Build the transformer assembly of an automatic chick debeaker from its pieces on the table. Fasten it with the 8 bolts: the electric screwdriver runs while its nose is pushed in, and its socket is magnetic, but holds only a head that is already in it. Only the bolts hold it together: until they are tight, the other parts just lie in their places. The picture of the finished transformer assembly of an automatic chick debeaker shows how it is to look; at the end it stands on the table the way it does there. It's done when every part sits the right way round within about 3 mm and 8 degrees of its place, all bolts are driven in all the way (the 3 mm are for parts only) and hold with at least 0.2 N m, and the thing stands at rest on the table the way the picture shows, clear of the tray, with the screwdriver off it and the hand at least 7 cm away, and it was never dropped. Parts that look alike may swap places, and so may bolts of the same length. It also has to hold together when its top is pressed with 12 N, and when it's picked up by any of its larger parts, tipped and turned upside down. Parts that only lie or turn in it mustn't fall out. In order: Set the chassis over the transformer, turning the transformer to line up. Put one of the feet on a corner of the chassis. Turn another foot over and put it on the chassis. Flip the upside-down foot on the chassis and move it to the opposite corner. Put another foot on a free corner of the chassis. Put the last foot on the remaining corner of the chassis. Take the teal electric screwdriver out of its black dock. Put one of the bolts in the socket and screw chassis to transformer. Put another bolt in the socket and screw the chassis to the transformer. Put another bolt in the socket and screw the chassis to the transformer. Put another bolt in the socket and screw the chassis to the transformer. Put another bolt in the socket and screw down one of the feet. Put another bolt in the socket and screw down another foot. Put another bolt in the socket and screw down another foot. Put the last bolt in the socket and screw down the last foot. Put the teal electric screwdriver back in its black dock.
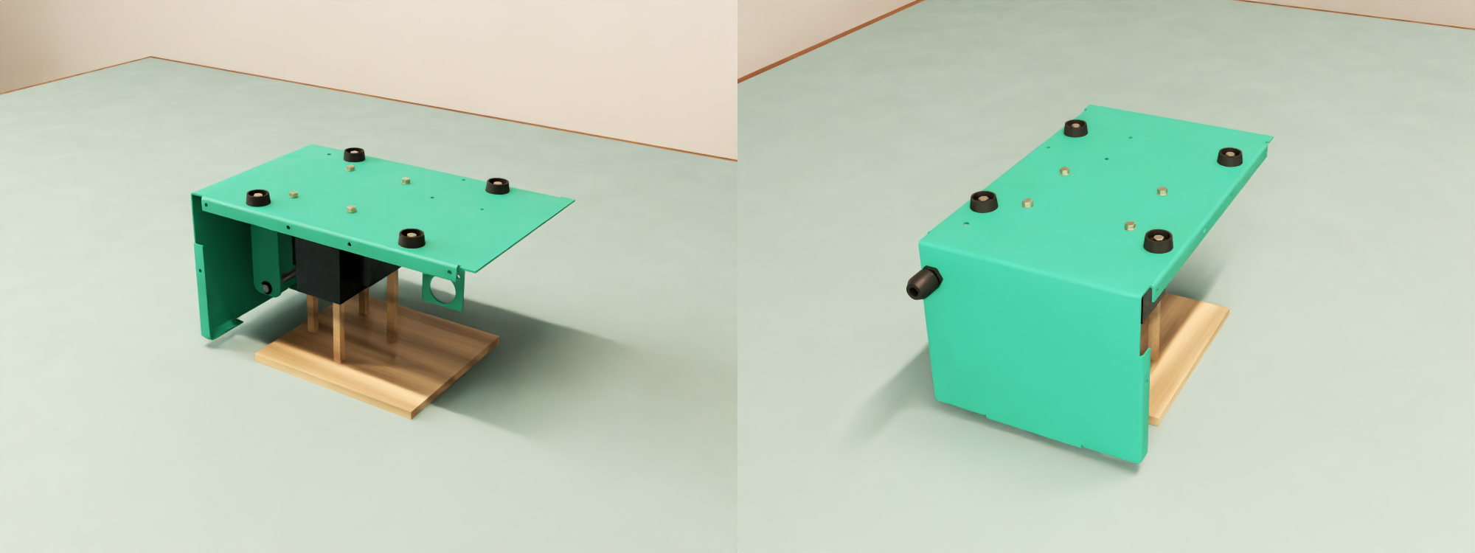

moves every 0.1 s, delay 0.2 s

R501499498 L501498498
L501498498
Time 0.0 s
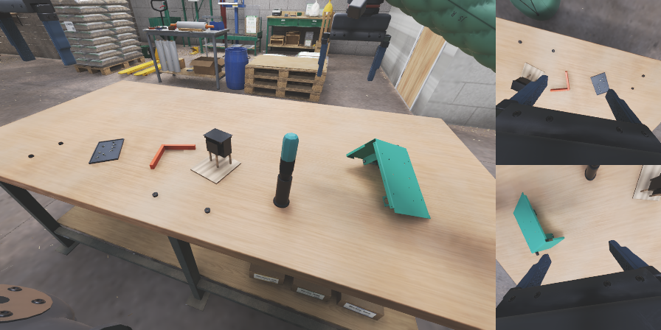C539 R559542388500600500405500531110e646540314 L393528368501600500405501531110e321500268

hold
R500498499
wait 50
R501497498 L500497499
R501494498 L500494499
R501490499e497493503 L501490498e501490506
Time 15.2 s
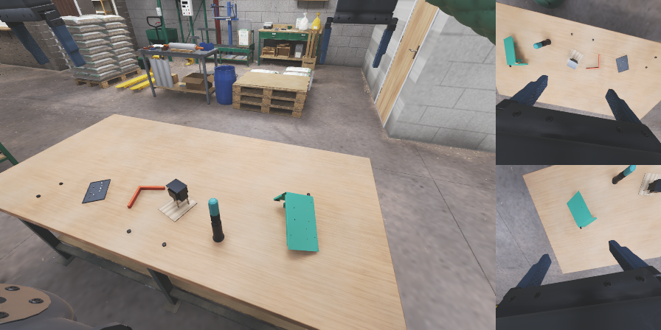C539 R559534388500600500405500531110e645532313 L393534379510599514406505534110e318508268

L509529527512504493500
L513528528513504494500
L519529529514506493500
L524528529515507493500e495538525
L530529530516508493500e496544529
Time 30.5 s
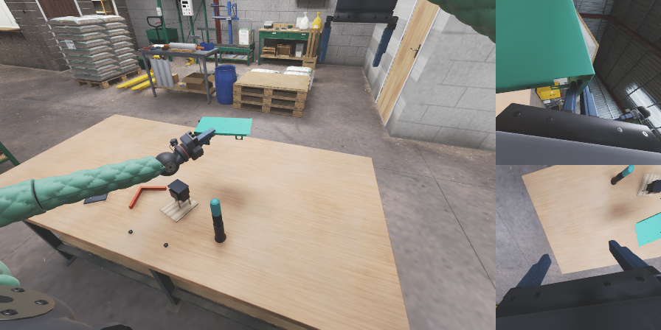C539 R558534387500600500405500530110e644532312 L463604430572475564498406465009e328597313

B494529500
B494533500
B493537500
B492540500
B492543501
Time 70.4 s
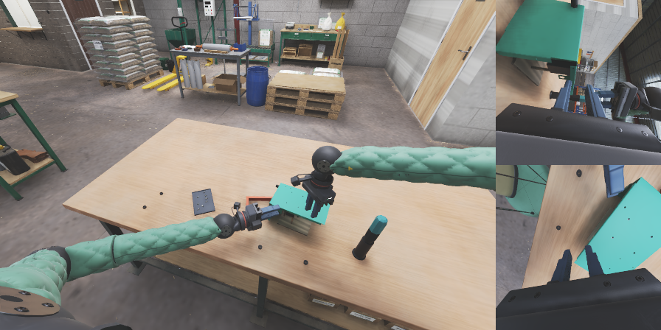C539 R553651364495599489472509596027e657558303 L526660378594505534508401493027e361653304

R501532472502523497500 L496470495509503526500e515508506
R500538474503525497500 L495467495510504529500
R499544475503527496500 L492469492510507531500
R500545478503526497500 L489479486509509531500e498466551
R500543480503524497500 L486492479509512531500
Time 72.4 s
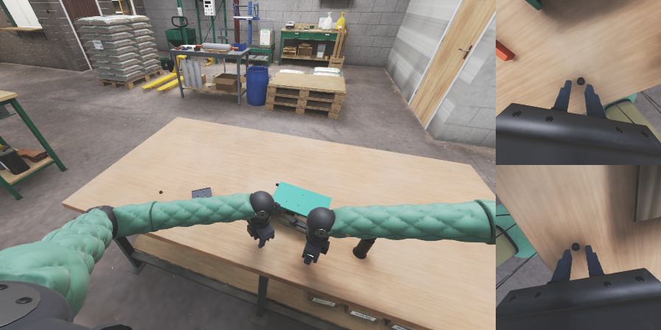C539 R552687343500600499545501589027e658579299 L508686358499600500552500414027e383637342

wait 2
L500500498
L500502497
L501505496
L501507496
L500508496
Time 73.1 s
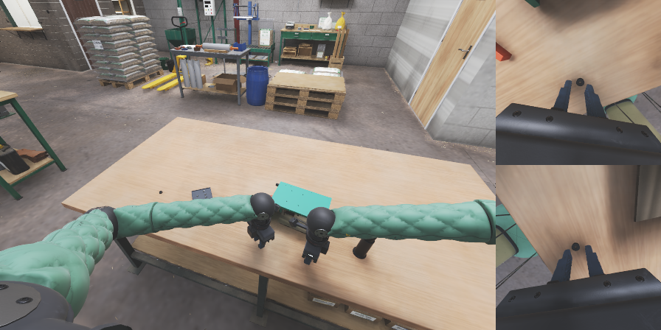C539 R552687343500600499545501589027e658579299 L508688358500600500552500414027e383638342

L500507497e503507496
L500506498
L501504498
L500502498
hold
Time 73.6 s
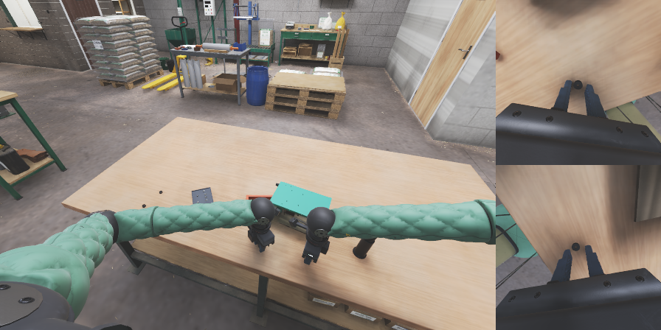C539 R552687343500600499545501589027e658579299 L508692357500600500552500415027e384640340

hold
L500499499500501500497
hold
L500499499500500500500
hold
L500499499500500500497
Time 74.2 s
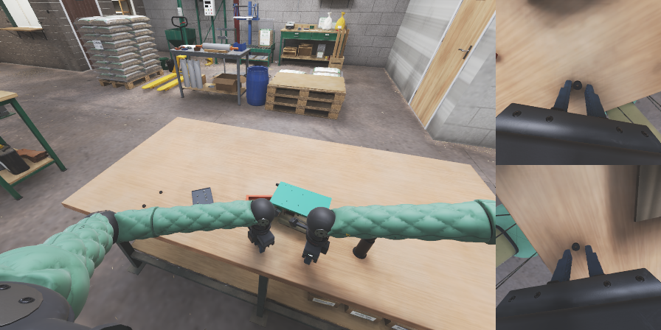C539 R552687343500600499545501589027e658579299 L508692356500600500551500414024e383640340

hold
L500499499500500500497
hold
L500499499500500500497
hold
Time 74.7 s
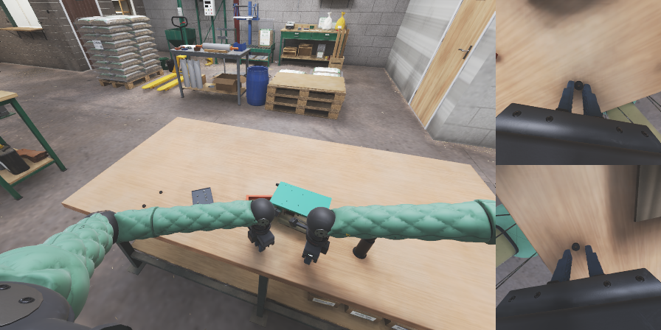C539 R552687343500600499545501589027e658579299 L508692357500600500551500414016e383640340

L500499499500500500497
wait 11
L500498499
L500494499
L501487501
L504478506
L509471512
L516467519
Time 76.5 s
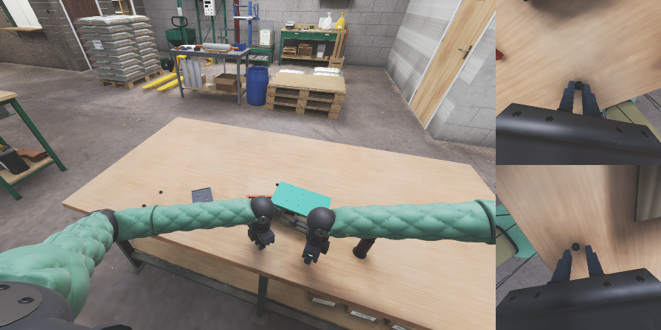C539 R552687343500600499545501589027e658579299 L509687358500600500551500414016e384638342

L521465524
L523463528
L523462530
L522463530e527474529
L521466529e522458536
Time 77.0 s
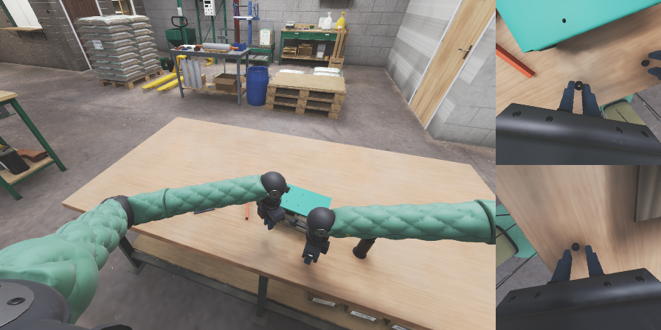C539 R552687343500600499545501589027e658579299 L519669371500600500551500414016e396632353

L519472526e520459532
L514483519e516470522
L508493511e510480513
L503498505
Le503496503
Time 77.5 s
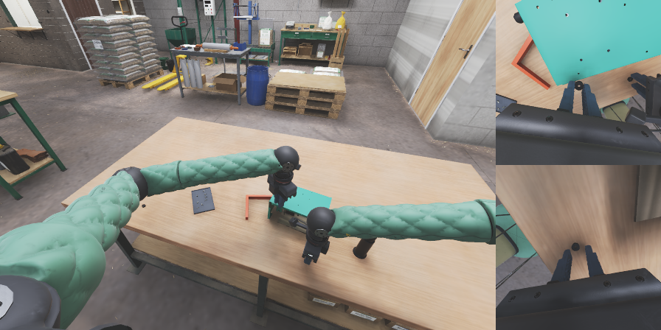C539 R552687343500600499545501589027e657579299 L528658383499600500551500414016e403614366

hold
hold
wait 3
L500499499
L502500500
L503502501
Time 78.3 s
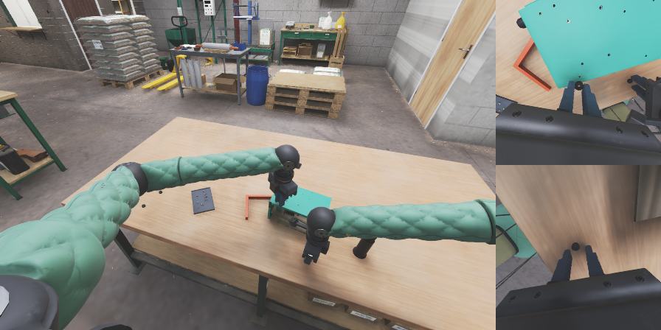C539 R552687343500600499545501589027e658579299 L528658384500600500551500414016e403613367

L504504502
L505504502
L503504501
L501504500501500500500
L500502500
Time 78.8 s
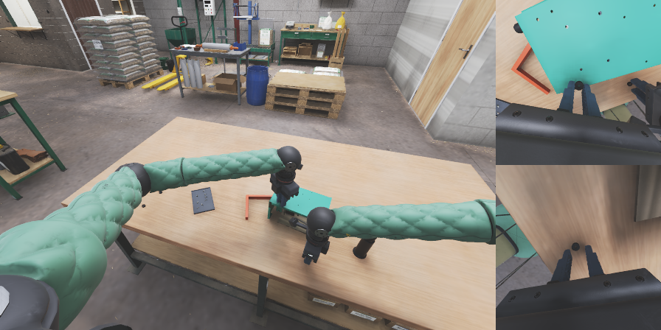C539 R552687343500600499545501589027e658579299 L530661385500600500551500414016e405614367

L500500499
hold
L500499499500500500511
hold
hold
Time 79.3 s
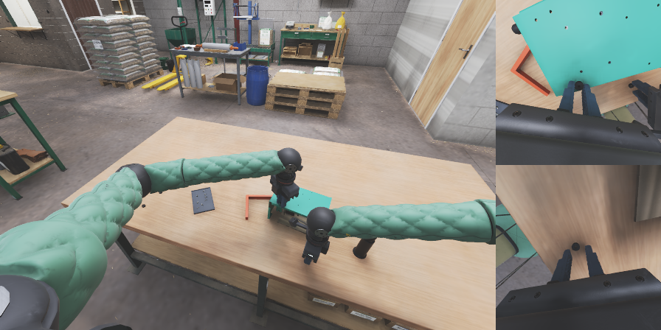C539 R552687343500600499545501589027e658579299 L530662385500600501551501414017e405614367

hold
hold
hold
hold
hold
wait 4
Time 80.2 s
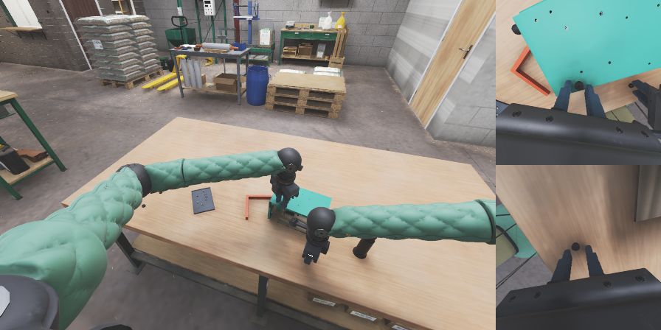C539 R552687343500600499545501589027e658579299 L530662385500600501551501414027e405614367

hold
hold
hold
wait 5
R500498499
R500496499500498497500 L500496499
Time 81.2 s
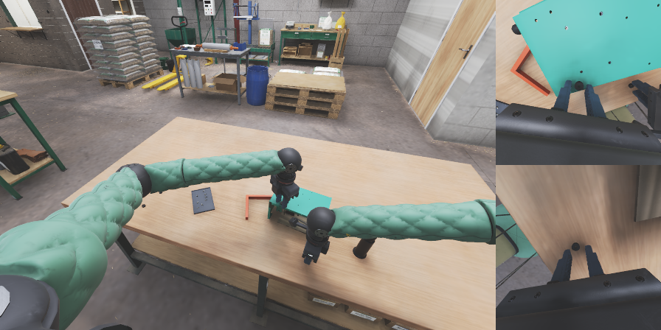C539 R552687343500600499545501589027e658579299 L530662385500600501551501414027e405614367

R501493499500496494500 L499491499
R500487499500492488500 L494487501500496500500
R499482500500489483500 L488486503500490500500
R497483499498486478500e461478541 L475491507500480500500
R495488498497485475500 L463498511500470500500
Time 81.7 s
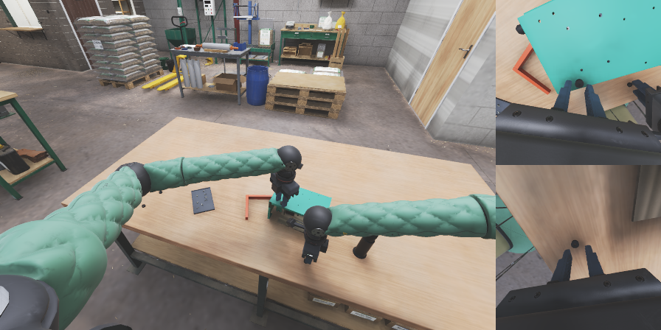C539 R552683342512599500537495593027e651573307 L528658386499600501555501416027e403613367

R494497498496485475500 L455504514500463500500
R494507498494485475500 L453507515500461500500
R497512498493486475500e439502539 L452507516500458500500
R499513499493488478500 L454508515500459500500e468508481
R502513499494491482500 L452508514500458501500
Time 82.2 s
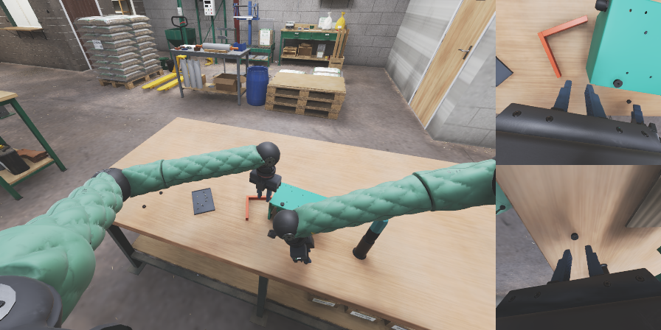C539 R550683342553585502507493599027e624569328 L508660392500600500593500462027e385615358

R503513499496494488500 L452508513500458501500
R504508500498497494500 L451505514500458500500
R504507498 L452508514500459500500
R503504498 L452507515500459501500
R502503499501500500497 L451507516500458501500
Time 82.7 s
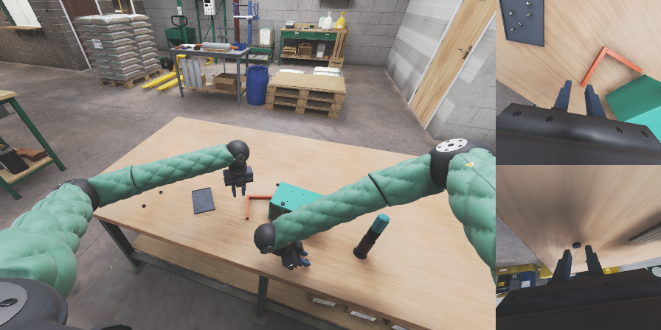C539 R552689342571571503495501600027e612572334 L482664400500600499592500538027e367615345

L451508516500458500500
L452509515501459500500
R500499499500500500497 L450509515500458501500
L451507515500459501500
R501499499500500500497 L450507516500458500500
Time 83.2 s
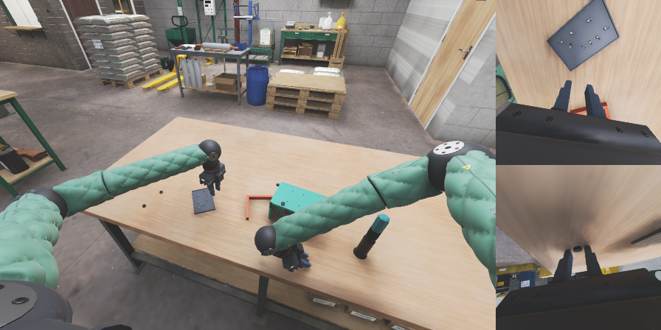C539 R552690342571570504495500600021e612573334 L456670409500600499540501592027e352612334

L451508516501458500500
R501498499500500500497 L451509515500458501500
L452508514500459501500
R501499499500500500497 L451508515500458500500
L451509514501459500500e491496491
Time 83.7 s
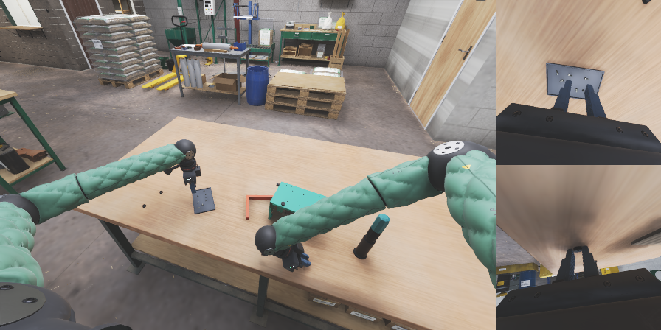C539 R553690342571570504495500600016e613573334 L430675417500600499464501593027e343608325

L449509515501458500500
R500499499 L449507515500458500500
L452508514500459500500
L457508514500462501500
L464510511500468501500
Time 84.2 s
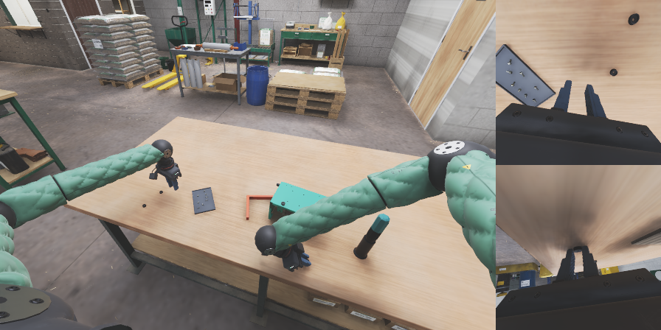C539 R553690342571570504495500600016e613573334 L403680426501600499409501542027e337605319

L475510508501477501500
L486509503501487501500
L496505500500495500500
L499502499
hold
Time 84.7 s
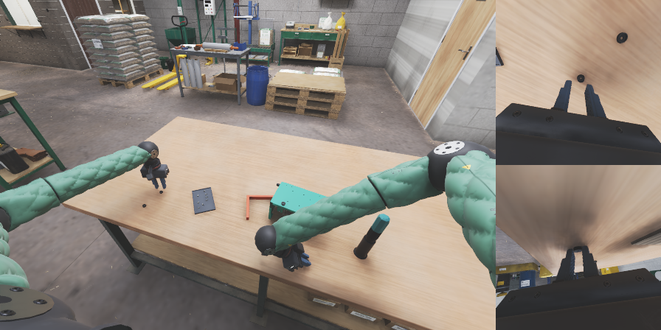C539 R553690342571570504495500600016e613573334 L389686430500600500400500499027e336606317

L501498499
hold
hold
R500498499
R500496499
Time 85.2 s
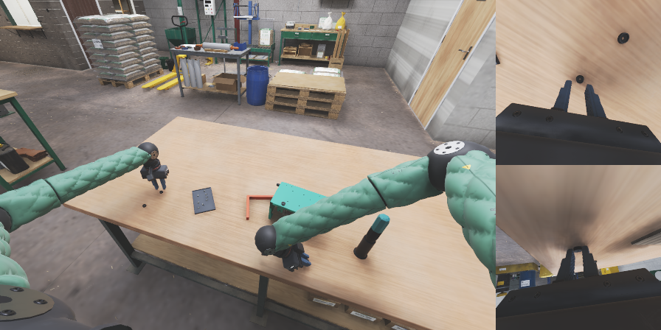C539 R553690342571570504495500600016e613573334 L389687430501600499400501498027e337607317

R500494498501500501500
R501491499503501503500
R501489499505502507500
R501489499510504514500
R500490499514506520500
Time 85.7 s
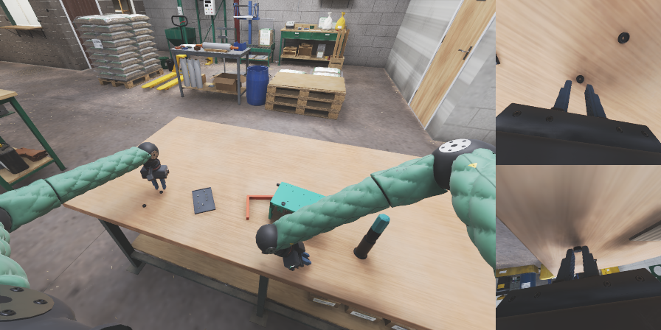C539 R553687342568574506496496600016e617571333 L389687430501600500400501498027e337606317

R500491499516508524500
R501492499516510526500e551501465
R501493498515510527500
R502495498513511528500
R503499497511511529500
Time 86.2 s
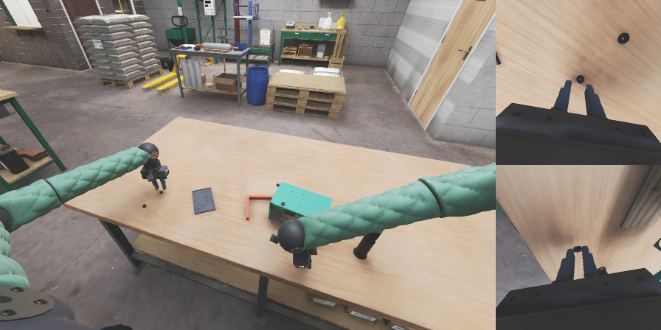C539 R552684342534592520518472594016e643570316 L389688431501600500400501498027e336607318

R503502498510512530500
R501505498508511531500e544526442
R500507498506511531500 Le504506505
R499508499504511531500
R498508499502510529500
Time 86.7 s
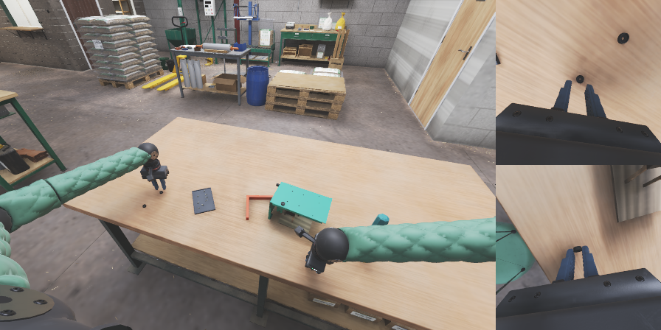C539 R552684342488594533552478582016e668581286 L389686431501600500400501499027e336606318

R498510498501507524500
R499508499501505518500
R500507499501503510500e503509488
R500506499501501504500
R500505499
